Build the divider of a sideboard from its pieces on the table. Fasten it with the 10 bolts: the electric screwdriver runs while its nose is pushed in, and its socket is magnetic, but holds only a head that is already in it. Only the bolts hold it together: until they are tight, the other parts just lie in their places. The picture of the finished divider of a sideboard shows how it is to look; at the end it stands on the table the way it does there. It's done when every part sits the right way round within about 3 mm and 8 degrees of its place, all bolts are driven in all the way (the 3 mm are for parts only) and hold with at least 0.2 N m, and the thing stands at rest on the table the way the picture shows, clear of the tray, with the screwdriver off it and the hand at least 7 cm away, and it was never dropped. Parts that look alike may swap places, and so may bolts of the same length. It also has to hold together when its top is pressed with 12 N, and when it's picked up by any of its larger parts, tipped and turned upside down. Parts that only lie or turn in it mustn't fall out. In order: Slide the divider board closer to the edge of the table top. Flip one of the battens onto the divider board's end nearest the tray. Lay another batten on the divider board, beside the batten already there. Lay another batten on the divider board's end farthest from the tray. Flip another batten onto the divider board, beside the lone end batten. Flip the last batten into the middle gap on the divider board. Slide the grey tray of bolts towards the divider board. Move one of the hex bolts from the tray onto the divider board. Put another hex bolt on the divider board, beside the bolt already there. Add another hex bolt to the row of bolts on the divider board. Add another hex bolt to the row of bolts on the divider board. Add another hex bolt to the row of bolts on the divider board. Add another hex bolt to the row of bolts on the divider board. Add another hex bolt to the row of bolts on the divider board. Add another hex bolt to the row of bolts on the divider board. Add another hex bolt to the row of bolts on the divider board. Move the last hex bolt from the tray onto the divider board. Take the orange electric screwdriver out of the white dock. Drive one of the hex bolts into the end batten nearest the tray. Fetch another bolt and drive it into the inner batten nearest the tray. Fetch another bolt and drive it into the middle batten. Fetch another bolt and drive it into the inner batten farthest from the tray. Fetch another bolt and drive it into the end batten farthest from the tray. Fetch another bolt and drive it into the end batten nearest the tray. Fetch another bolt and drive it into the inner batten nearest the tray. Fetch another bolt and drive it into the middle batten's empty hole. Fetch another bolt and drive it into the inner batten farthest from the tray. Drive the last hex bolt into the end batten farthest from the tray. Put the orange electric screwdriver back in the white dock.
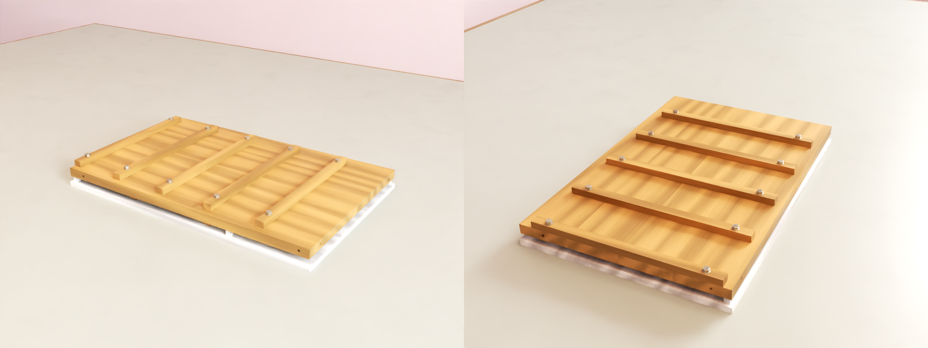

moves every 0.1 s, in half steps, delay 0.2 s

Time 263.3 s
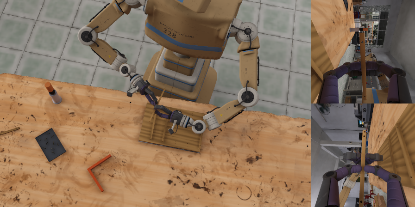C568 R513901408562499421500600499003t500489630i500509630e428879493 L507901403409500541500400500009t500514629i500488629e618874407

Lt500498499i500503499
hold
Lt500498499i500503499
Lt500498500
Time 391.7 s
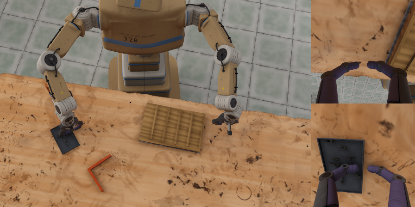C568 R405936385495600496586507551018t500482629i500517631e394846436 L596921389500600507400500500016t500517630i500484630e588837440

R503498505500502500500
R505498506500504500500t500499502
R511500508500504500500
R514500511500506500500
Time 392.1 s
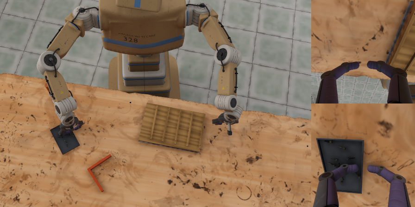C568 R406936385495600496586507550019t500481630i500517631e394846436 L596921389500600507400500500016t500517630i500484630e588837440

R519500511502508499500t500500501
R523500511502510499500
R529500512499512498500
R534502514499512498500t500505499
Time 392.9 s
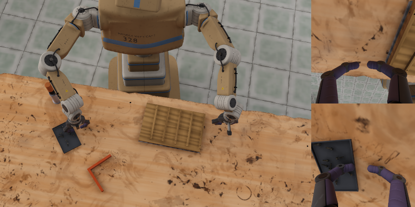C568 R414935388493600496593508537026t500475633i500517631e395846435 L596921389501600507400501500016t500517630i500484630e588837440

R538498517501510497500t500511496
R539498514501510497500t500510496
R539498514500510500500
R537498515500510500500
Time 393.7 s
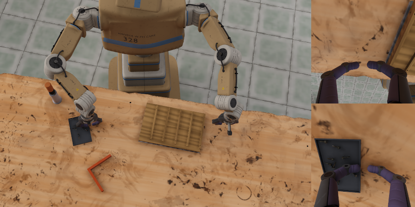C568 R428936393493600498597507523015t500485630i500517631e401848433 L596921389500600507400501500016t500517630i500484630e589837440

R537500515500506500500t500502498
R537500515500506500500
R537498515500506500500
R537498515t500503499
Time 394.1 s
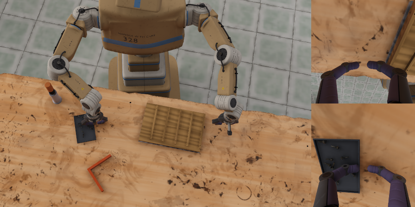C568 R435936395493600498598507518018t500483629i500517631e404848432 L596921389500600507400500500016t500517630i500484630e589837440

R537500515501504497500
R537500515501504497500t500503499
R537500515500504500500
R539500516500504500500
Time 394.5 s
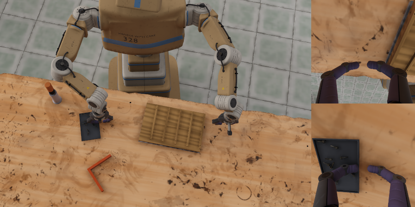C568 R442936397493600498599507514019t500482629i500517631e408849431 L596921389500600507400500500016t500517630i500484630e589837440

R539500516t500505499
R539500516501504497500
R537498515t500505500
R539500516
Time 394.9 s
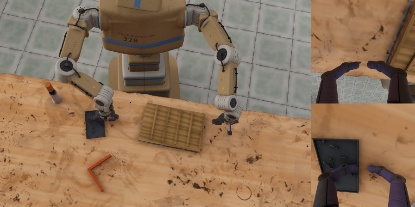C568 R448936399493600499599507512020t500481630i500517631e412849430 L596921389500600507400500500016t500517630i500484630e588837440

R537500515500502500500
R534500514t500506499
R531500513501502497500t500506498
R529500512501502497500
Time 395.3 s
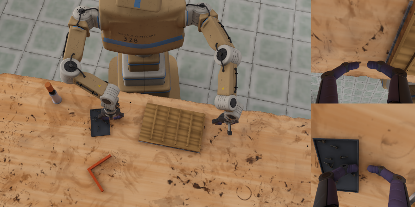C568 R456935402493600499599508509020t500481631i500517631e418850429 L596921389500600507400500500016t500517630i500484630e588837440

R523500511t500506498
R518500509t500506498
R513498507
hold
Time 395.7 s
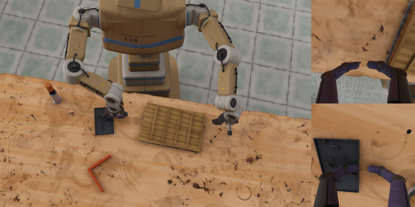C568 R460935403493600499599507509019t500482631i500517631e421850428 L596921389500600507400500500016t500517630i500484630e588837440

R507500505t500506497
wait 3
Rt500506496
hold
hold
Rt500505497
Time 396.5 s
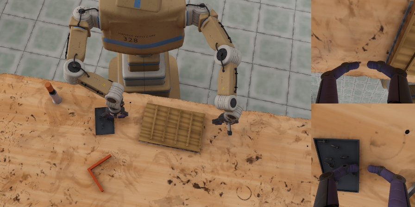C568 R460935403493600499599507508019t500482631i500517631e421850428 L596921389500600507400500500016t500517630i500484630e589837440

hold
hold
Rt500504498
hold
hold
hold
hold
Rt500503498
hold
Rt500503499
hold
hold
hold
hold
hold
hold
hold
hold
Rt500503499
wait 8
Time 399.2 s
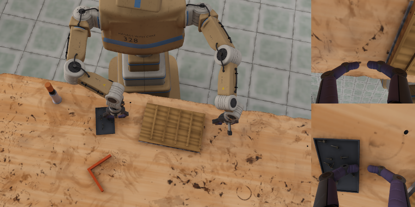C568 R460935403493600499599507508018t500482630i500517631e421850428 L596921389500600507400500500016t500517630i500484630e588837440

hold
hold
hold
Rt500503500
hold
hold
hold
Rt500503499
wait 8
Rt500502499
hold
hold
hold
hold
hold
hold
hold
Rt500503499
L497494508497500499500
R502498504 L494486510493500499500
R499496503 L485472514485500501500
R496494504t500502499i500499500e501490502 L478458518476502501500
R493484504 L471442522467502501500e582464564
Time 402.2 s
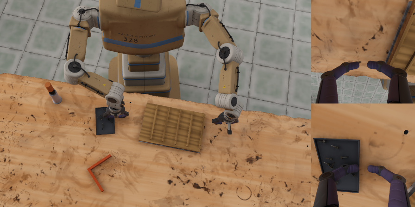C568 R460935403493600499599507509019t500482630i500517631e421850428 L596920390501600505400501500016t500517630i500484630e592835442

R492474502i500498500e499466503 L464434523462502501500
R484466499500494500500i500498499 L462440526462504501500
R475454490499484498500t500502499i500496498e489446510 L458434523461504502500
R455462487501472497500t500503500i500495498e476446514 L462438526461504502500
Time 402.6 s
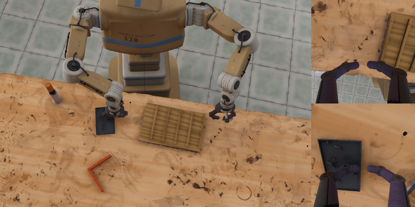C568 R459933404494600499599506509016t500484629i500516630e420847429 L590910393501598482400501501016t500517630i500484630e609827456

R436466479503460496500t500503499 L468432525461504502500
R421472473503450496500i500497499e453470517 L468432525462504501500
R411474466503444496500t500502499i500497499 L464432523462504501500
R415478469503446496500t500502500 L465440520465502502500
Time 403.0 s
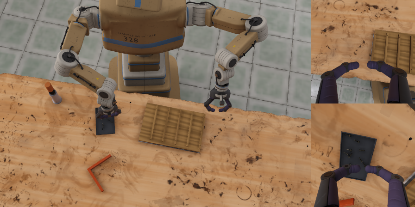C568 R449924399496600499594504533008t500487628i500512629e411834433 L582893397499586449400501503016t500517630i500484630e621824472

R424482473503450496500 L471448519467502501500
R443488480501464497500t500499502i500503502 L480462514476502501500
R462492488499476498500i500503503 L488474511485502501500
R482494496500488500500 L494486505493500499500
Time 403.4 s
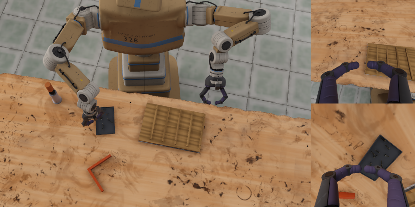C568 R433920393499600500578501563004t500489628i500509628e404832436 L576882400497572431400501505016t500517630i500484630e623823476

hold
hold
R499498503
hold
